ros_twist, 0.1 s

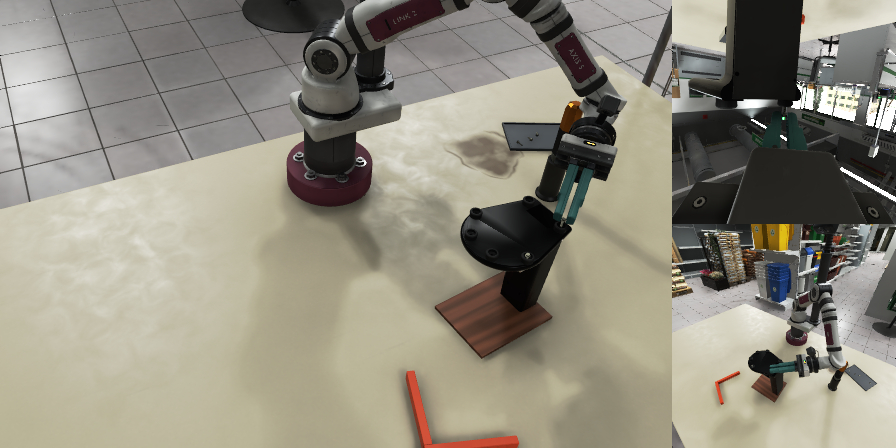R 447 165 224, 62 -76 -18, 77 63 0, 6. Camera 937 -445 871, -65 32 -69, 42 91 2

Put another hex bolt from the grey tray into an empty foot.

twist: {linear: {x: 0.000, y: 0.000, z: 0.000}, angular: {x: 0.00, y: 0.00, z: 0.00}}
gripper: {position: 0.005}
